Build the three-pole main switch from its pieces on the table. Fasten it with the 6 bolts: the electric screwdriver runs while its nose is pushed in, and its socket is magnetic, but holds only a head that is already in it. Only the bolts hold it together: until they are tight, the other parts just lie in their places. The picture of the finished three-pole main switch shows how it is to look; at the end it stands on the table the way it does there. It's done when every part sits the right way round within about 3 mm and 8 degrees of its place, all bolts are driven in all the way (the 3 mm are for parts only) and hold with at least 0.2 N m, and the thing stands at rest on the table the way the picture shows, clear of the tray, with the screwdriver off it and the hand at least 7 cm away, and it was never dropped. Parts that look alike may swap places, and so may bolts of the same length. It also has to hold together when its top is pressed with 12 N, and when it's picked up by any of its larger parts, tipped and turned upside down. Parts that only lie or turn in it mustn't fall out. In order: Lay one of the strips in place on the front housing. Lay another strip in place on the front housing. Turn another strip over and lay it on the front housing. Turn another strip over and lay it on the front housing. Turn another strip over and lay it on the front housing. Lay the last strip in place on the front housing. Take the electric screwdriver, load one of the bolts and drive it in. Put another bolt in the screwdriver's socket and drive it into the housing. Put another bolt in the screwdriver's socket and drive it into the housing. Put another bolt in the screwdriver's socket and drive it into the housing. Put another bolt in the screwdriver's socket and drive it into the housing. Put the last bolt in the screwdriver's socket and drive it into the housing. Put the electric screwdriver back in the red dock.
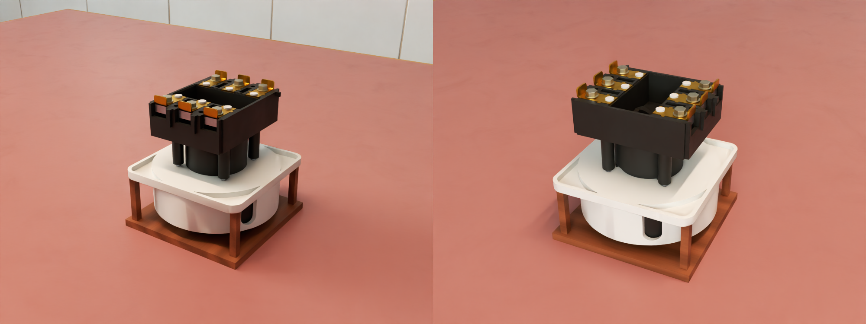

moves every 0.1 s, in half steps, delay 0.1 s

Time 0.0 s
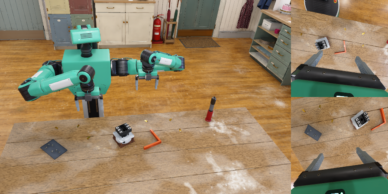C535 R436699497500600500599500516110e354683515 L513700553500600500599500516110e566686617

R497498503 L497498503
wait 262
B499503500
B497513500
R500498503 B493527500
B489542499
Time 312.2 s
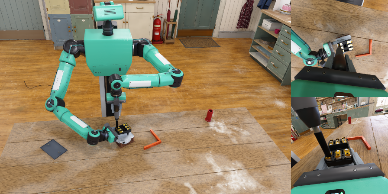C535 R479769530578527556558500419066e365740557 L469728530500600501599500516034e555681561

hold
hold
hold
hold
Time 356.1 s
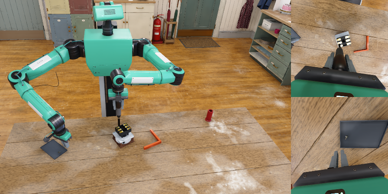C535 R391780502509599506414505551009e319692554 L472718525501600501599499515035e556677561

R469516495493534513500
R476512496494524509500
R486506500496514507500
hold
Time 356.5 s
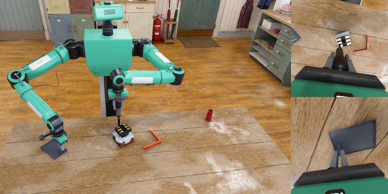C535 R384784501501600501427500568009e318693556 L472718525501600501599499515035e556677561

R501498501
hold
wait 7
R499500501
R496508496
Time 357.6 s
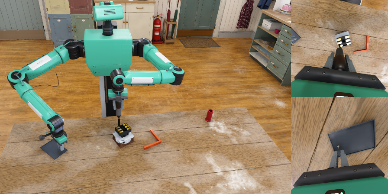C535 R384784501500600500428500569009e318693556 L472718525501600501599499515035e556677561

R494514494
R496514496
R499512499
R501510501
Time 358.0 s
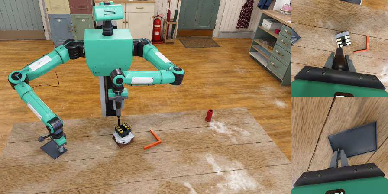C535 R383787499500600501428500569009e318694556 L472718525501600501599499515035e556677561

R501508501
hold
hold
hold
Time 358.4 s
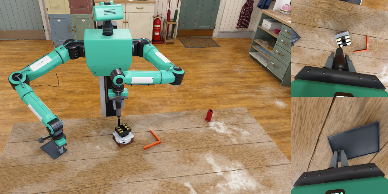C535 R383788499500600500428500569009e319695555 L472718525501600500599499515035e556677561

hold
hold
R500500503500500500491
hold
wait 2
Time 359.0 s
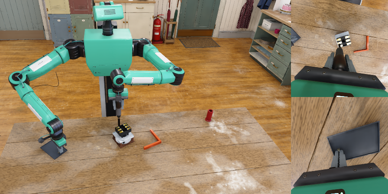C535 R383788499500600500428500569002e319695555 L472718525501600501599499515035e556677561

hold
hold
hold
hold
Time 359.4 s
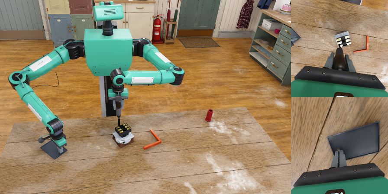C535 R383788499500600500428500569003e319695555 L472718525501600501599499515035e556677561

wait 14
R500492503 L497494500
R500478503 L489492494
R506462503501492496500 L477486486
R520454506504476490500 L465480476
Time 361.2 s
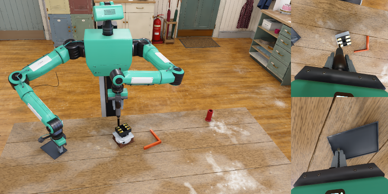C535 R383787499500600500428500569003e318694556 L471718524501600501599499515035e555677561

R535456510508458483500 L452480469
R550468512511442474500 L446488466
R559480514511432469500e517506486 L450502468499498501500
R561486515507428465500 L460518475
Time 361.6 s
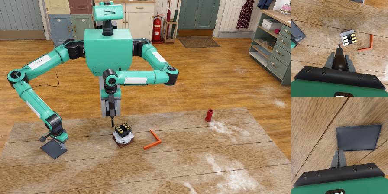C535 R389779501511599507412507546003e318693555 L461715518501600501599499515035e545675556

R562484514503428460500 L474526483
R561484515498430459500 L486522492
R562484517496432456500 L494514497
R562484517494434455500
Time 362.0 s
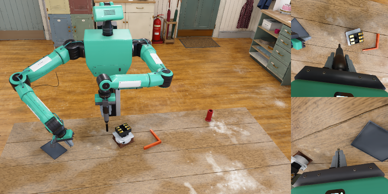C535 R402776503531593521405532497003e321696553 L455720513500600501599500516035e538677553

R559484514490436453500
R559484514486438449500
R558484512483440446500
R558484512478442445500
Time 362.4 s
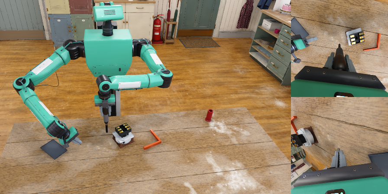C535 R415773506548581534433559455003e326703552 L455721513500600500599500516035e538678553

R558484512477446444500
R559482514476450442500
R562482514473454439500
R562482514470458439500
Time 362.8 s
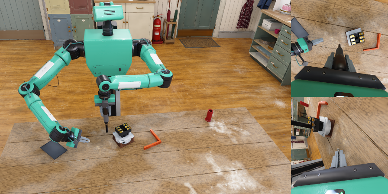C535 R427770508562564545484566427003e333712552 L455721513500600500599500516035e538678553

R559484514467460437500
R558482512466464435500
R557482514466468435500
R554484514466474438500e554540503
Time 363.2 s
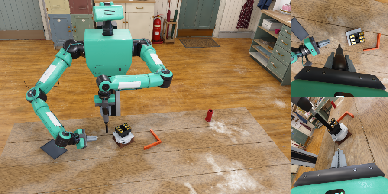C535 R439767510573544552534543416003e341723552 L455721513500600500599500516035e538678553

R551488514470480445500
R548490517477488461500
R543492517486494475500
R531492517493496487500
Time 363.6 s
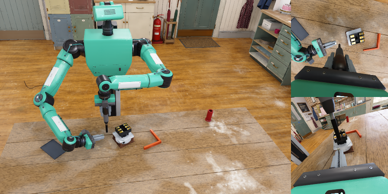C535 R450764513579526556556507418003e351730554 L455721513500600500599500516035e538677553

R520494514496498496500 L500496503
R509496508
hold
hold
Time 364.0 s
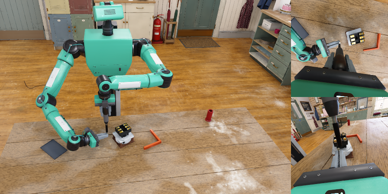C535 R455763515579523557558500419003e353732554 L455721513500600500599500516035e538677553

hold
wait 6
R501496499
R501490493
R503486491
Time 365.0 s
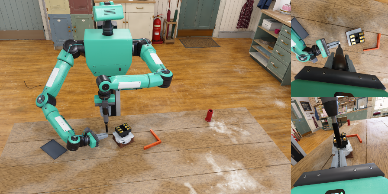C535 R455763514579523557558500419003e353732554 L454721513500600500599500516035e538677553

R504482496
R503480500
R501478501
R500482503
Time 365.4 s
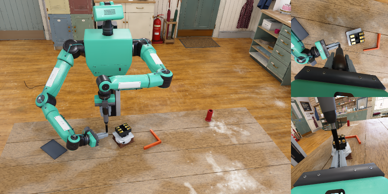C535 R455760513579524557558501419003e353731553 L454721513500600500599500516035e538677553

R501486501500500497500
R501490501
hold
R500492503504500496500
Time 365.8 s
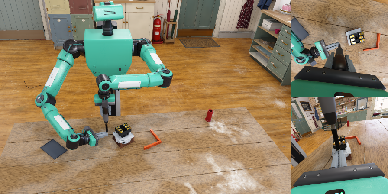C535 R455759513579524556558500419003e352730553 L454720513500600500599500516035e537677553

R500490503508500489500
R501490501511500483500
R501486501513500482500
R503486503510500484500
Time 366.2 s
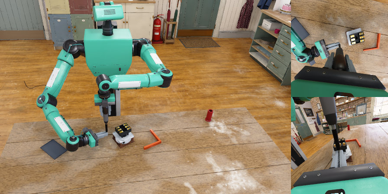C535 R455758513581514557558500419003e354732554 L454720513500600500599500516035e538677553

R501490504506500491500
R501496504
R500504503
R501506501
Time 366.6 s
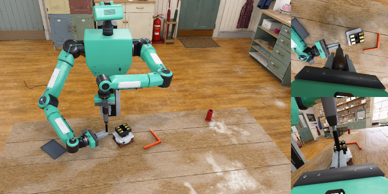C535 R455757513581508558558500418002e355734555 L454720513500600500599500516035e538677553

R501504501
hold
hold
hold
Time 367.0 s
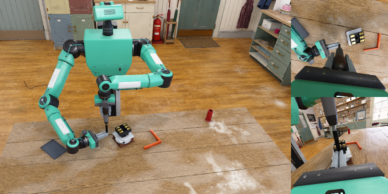C535 R455758513581507558558500419003e356735555 L455721513500600500599500516035e538677553

hold
hold
R500498503
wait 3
R500500503500500500540
R500500503500500500540
R500498503500500500540
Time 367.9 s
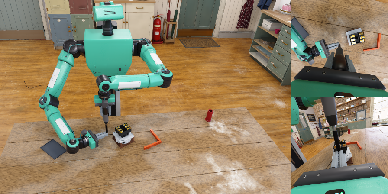C535 R455758513581507558558500418008e356735555 L454721513500600500599500516035e538677553

R501498501500500500540
R501498501500500500540
R501498504500500500521
hold
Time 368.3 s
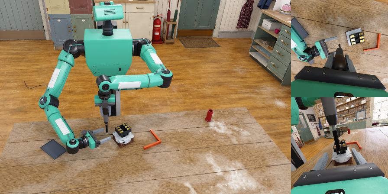C535 R455759513581507558558500418088e356735555 L455721513500600500599500516035e538677553

R500498503
L503496503
R507502507497500503500 L514494506
R518510515494500506500 L528492511
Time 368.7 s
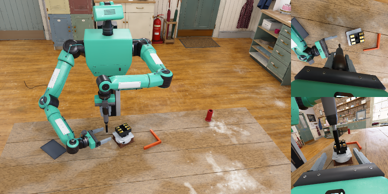C535 R455759513581507558558500418089e356735555 L455721513500600500599500516035e538677553

R533520524493500510500 L551490520
R544528532490500516500 L569490529500502500500
R553532538487500516500 L575494532
R554530539489500514500 L565498528501500499500
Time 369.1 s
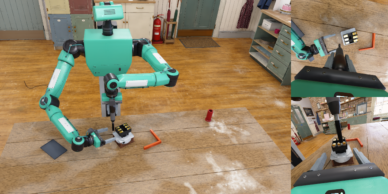C535 R462764518580518557558500419089e357735555 L466720517500600500599500515035e547677557

R550524538493500510500 L544504518
R545516537496500507500 L524512510
R544508535 L510512507
R544502535
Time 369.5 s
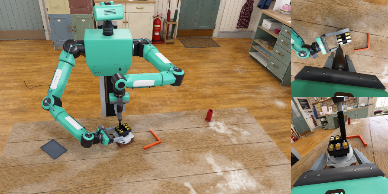C535 R473769526579526556558500419089e360737555 L474722520501600501599499516035e556679561

R534500528
R523500520
R510500510 L499496501
hold
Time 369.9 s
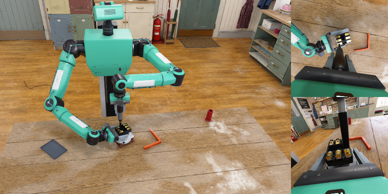C535 R479769530579526556558500419089e364739556 L475722520501600501599499516035e557679562

hold
R499498501500500500460
R500498503499500499460
R500498503499500499460
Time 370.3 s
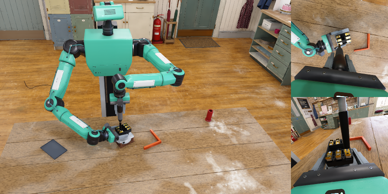C535 R479769531579526556558500419073e364739556 L475722520501600501599499516035e557679562

R500498503500500500490
R500498503500500500490
R500498503500500500490
hold
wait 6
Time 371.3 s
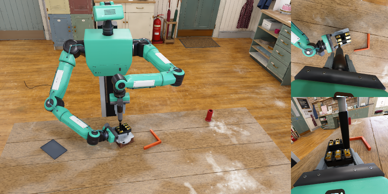C535 R479769531579526556558500419066e364739556 L475722520501600501599499516035e557679562

hold
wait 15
L500498503
L500500503
L500502503
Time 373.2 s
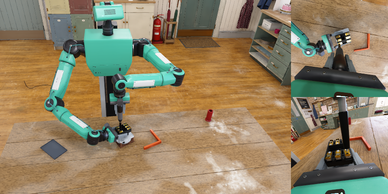C535 R479769531579526556558500419066e364739556 L475722520501600501599499516035e557679562

L500504503
L501504504
L501504504
L500504503
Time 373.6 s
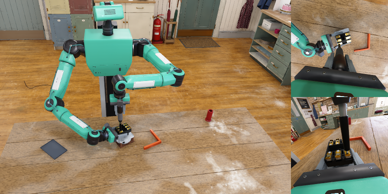C535 R479769531579526556558500419066e364739556 L475724520501600501599499516035e557680562

L500504503
L500502503
hold
hold
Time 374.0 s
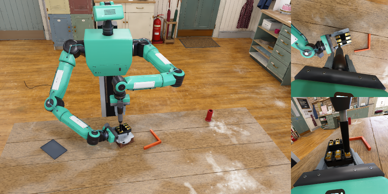C535 R480769531579526556558500419066e364739556 L475725521501600501599499516035e557681562

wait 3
L500500503
L500504503
L500508503
L501508501
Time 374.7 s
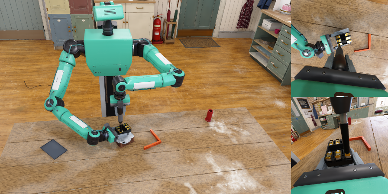C535 R480769531579526556558500419066e364739556 L475726521501600501599499516035e557681562

hold
hold
L500506503
hold
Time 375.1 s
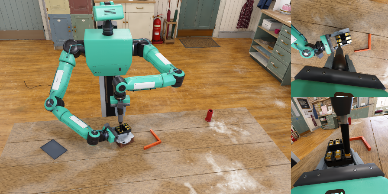C535 R480769531579526556558500419066e364739556 L475727520500600501599499516035e557681562

L500506503
L500506503
hold
L500506503
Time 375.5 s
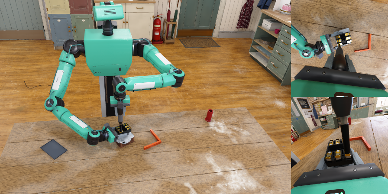C535 R480769531579526556558500419066e364739556 L475727520501600501599499516035e557681562

hold
L500506503
L500508503
hold
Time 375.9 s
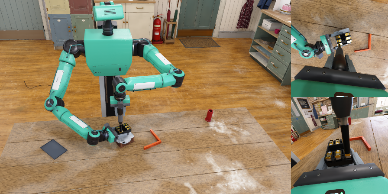C535 R480769531579526556558500419066e364739556 L475727521501600501599499516035e557682562

hold
hold
hold
L500506503
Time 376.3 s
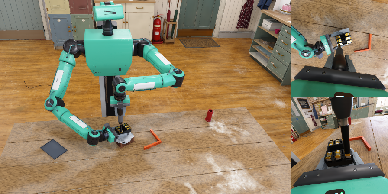C535 R480769531579526556558500419066e364739556 L475727521501600501599499516035e557682562

L500508503
hold
hold
hold
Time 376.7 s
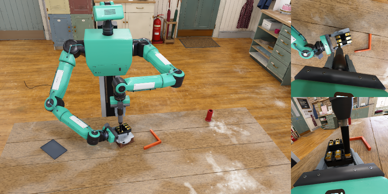C535 R480769531579526556558500419066e364739556 L475728521501600501599499516035e557682562

hold
hold
L500508503
hold
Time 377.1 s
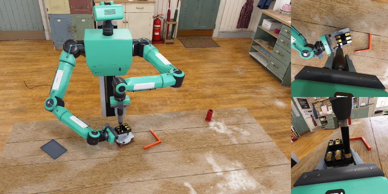C535 R480769531579526556558500419066e364739556 L475728520501600501599499516035e557682562

hold
hold
hold
L500508503
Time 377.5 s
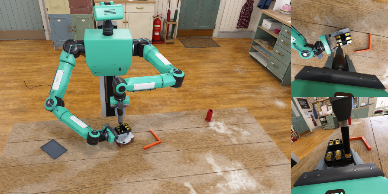C535 R480769531579526556558500419066e364739556 L475728521501600501599499516035e557682562

hold
hold
hold
hold
hold
hold
hold
L500508503
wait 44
L500504503
L500496503
L500488503
L500480503
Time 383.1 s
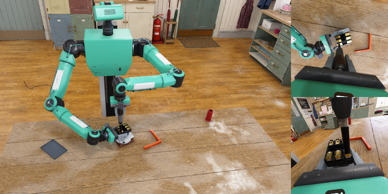C535 R480769531579526556558500419066e364739556 L475727520501600501599499516035e557682562

L507468504
L520454511500496500500
L544458521500492500500
L571474531500488500500
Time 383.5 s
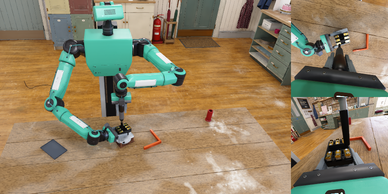C535 R480769531579526556558500419066e364739556 L478721522501600501598499518035e559679563

R500498503500500500524 L589490538500484500500
L596500542500482500500
L596504545500482500500
L595504546500484500500
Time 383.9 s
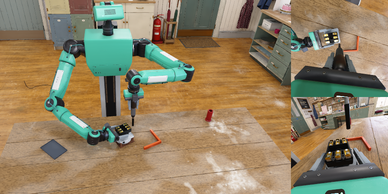C535 R480769531579526556558500419090e364739556 L497720529500600500596500529035e573678574

R494496497 L594502545500484500500
R483492489 L594500545501482499500
R467488479 L592500543501482499500
R450482468e477478489 L594502542500484500500
